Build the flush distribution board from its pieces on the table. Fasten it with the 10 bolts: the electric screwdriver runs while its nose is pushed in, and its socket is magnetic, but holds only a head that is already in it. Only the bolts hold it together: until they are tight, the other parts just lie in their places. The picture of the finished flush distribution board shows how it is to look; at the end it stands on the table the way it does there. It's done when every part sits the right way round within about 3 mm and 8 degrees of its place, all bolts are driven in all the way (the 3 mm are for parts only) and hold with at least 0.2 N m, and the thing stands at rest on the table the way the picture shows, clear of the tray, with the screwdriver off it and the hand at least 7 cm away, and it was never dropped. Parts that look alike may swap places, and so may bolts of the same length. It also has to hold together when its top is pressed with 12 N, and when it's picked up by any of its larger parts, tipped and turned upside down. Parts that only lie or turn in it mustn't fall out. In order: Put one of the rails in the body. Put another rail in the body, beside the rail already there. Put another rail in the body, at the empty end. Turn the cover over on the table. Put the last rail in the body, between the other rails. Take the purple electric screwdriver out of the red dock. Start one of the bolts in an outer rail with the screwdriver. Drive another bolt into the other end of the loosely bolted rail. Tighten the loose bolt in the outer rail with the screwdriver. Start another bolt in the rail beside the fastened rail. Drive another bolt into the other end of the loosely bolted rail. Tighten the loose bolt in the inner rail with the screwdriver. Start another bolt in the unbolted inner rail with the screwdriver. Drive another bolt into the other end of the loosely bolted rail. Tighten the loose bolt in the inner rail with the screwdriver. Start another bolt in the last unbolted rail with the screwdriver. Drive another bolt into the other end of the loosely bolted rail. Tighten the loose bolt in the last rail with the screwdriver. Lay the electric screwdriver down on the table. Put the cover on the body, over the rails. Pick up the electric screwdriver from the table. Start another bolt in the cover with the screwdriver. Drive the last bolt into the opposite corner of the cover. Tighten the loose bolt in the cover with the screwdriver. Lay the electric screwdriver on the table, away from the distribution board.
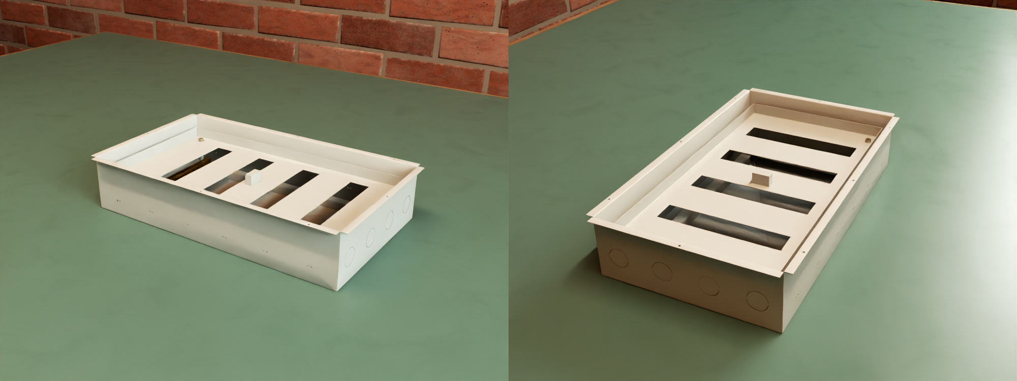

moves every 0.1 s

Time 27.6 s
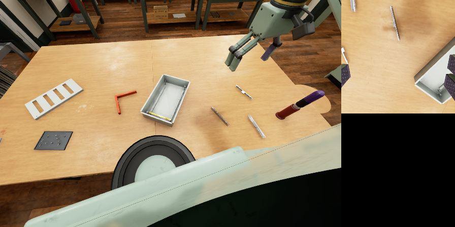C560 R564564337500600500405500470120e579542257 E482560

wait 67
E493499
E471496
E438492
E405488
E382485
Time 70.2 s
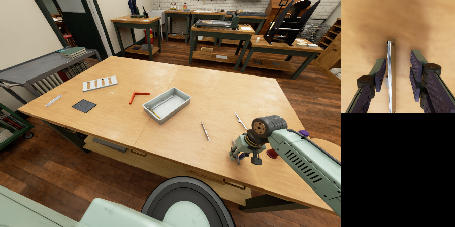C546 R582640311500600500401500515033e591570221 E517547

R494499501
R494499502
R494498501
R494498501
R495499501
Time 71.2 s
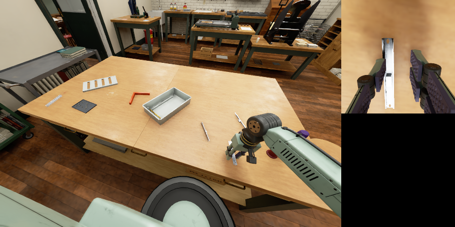C546 R578638312500600500401500515033e591569223 E517547

R506495499
R508495499
R508497499
R506498499
hold
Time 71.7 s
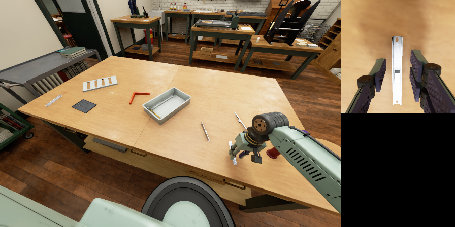C546 R581636311500600500401500515033e591569221 E517547

R501500500
hold
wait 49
R500502500500500500496
R500507500
R500511501e501502502
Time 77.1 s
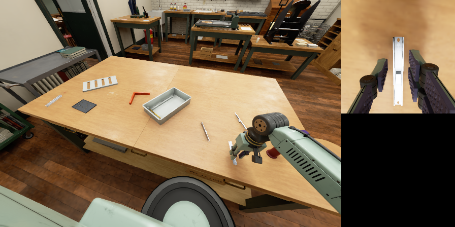C546 R581637311500600500401500515030e591569222 E517547

R500511502
R500509502
R500505501500499500500
hold
hold
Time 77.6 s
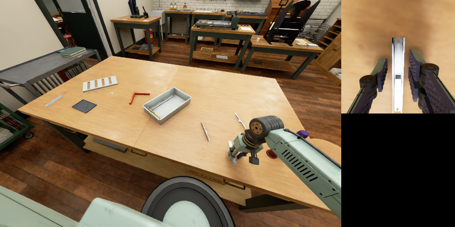C546 R581641312500600500401500514029e591571223 E517547

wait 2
R500501500
R500503500
R499504500
R500503500
R500503500
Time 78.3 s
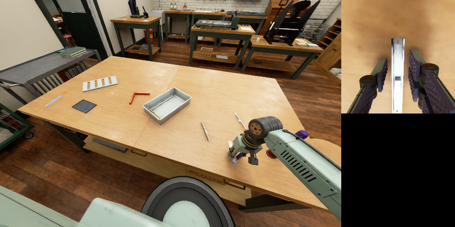C546 R581643312500600500401500514029e591571223 E517547

R500504500
hold
R500500500
hold
hold
hold
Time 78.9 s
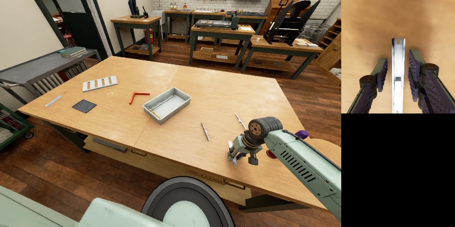C546 R581643312500600500401500514029e591572223 E517547

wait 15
R500501500500500500478
hold
hold
hold
hold
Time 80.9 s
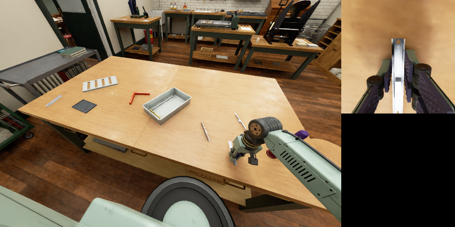C546 R581643312500600500401500514016e591572223 E517547

hold
hold
hold
hold
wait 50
R500498499
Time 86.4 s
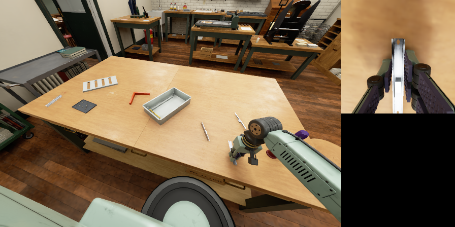C546 R581643312500600500401500514015e591572223 E517547

R499489499
R498479500
R496468503500499500500
R491463507500498500500e499480507
R482467513500495500500
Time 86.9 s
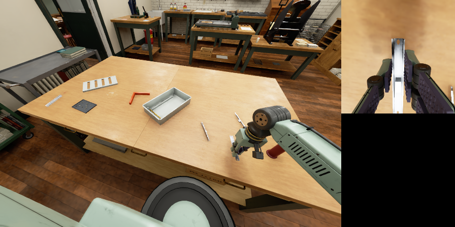C546 R578629313500600500401500512015e591565223 E517547

R472475520500493500500
R464486528500490500500
R458494533500488500500e508493547
R457499535500488501500
R457499535500488501500e503496553
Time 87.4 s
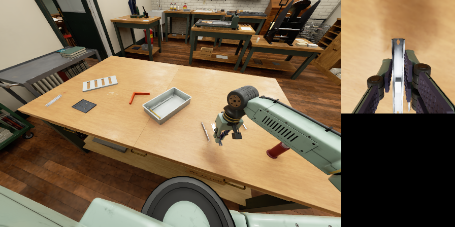C546 R558623329500600500400500492015e594561244 E517547

R458499535500488501500
R458498534501488500500
R456499534501487500500e493497554
R455499534501487500500
R454499534501487500500
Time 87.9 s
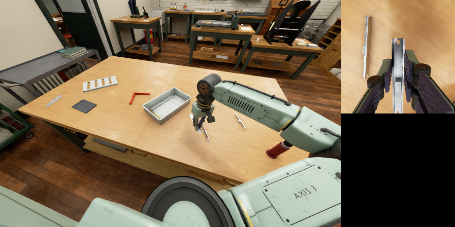C546 R535623347501600500405500470015e591559274 E517547

R455500534501488501500e481500553
R455499534500488501500
R456498533500488500500
R454497534501487500500e471500548
R454497534501487500500
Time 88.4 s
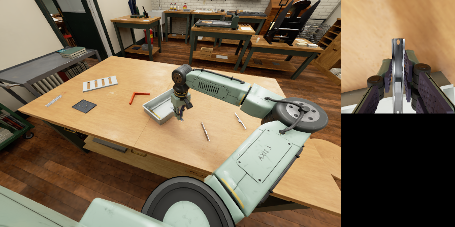C546 R511622365500600499414500449015e578560301 E517547

R455497534501488500500
R456498534501488501500e464502539
R458498533501488501500
R462497530501489500500
R470497523501492500500
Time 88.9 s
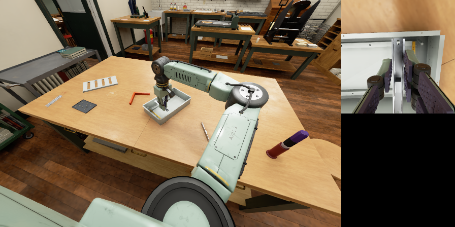C546 R489621382500600499427500432015e559561322 E517547

R481497515501495500500
R492498507e492497505
hold
hold
R500500500
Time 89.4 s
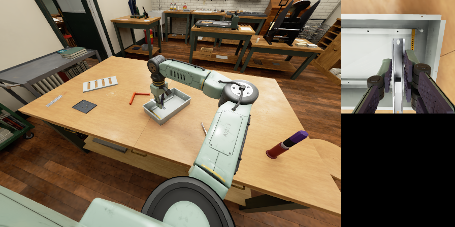C546 R486621385500600500429500430015e554561326 E517547

hold
hold
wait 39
R502506500
R504514500
R503521500500500501500
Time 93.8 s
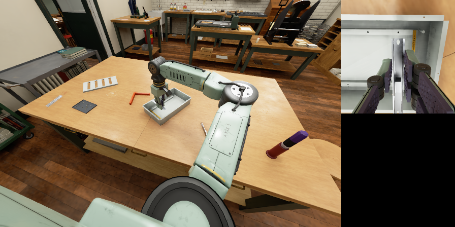C546 R487624385500600500429500430015e555563326 E517547

R501525499
R500527499e502512500
R500527499
R500523500
R500519500
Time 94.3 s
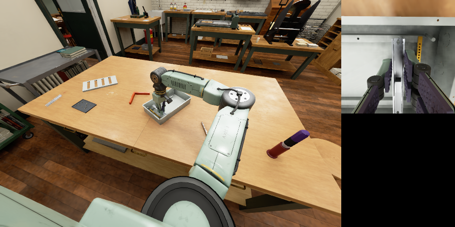C546 R487636385499600500429500430015e556569326 E517547

R500512500
R500505500
hold
hold
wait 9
R500501500
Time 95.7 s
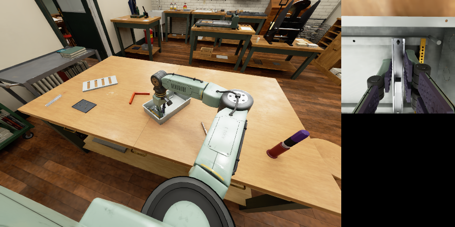C546 R487639385499600500429500430015e556570326 E517547

hold
R499502500
hold
R500502500
hold
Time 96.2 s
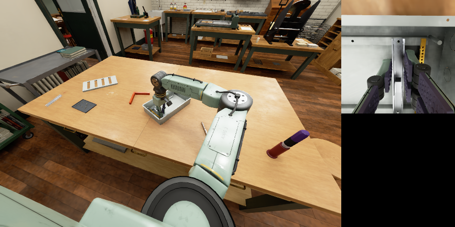C546 R487640385499600500429500430015e556571326 E517547

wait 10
R500499499
hold
hold
hold
R500501500
hold
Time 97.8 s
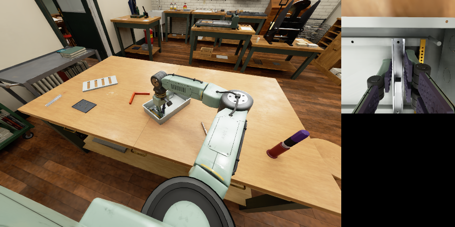C546 R487640384499600500429500430015e556571326 E517547

hold
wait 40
R500500500500500500514
R500500500500500500510
hold
hold
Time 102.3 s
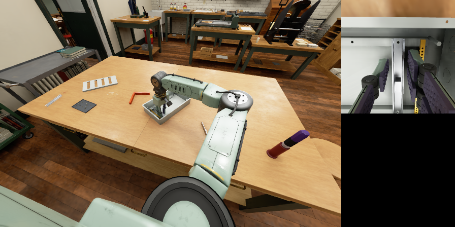C546 R487640384499600500429500430025e556571326 E517547

R500496500
R500487500e500490499
R499475500
R499462500
R504459497500502500524e502479495
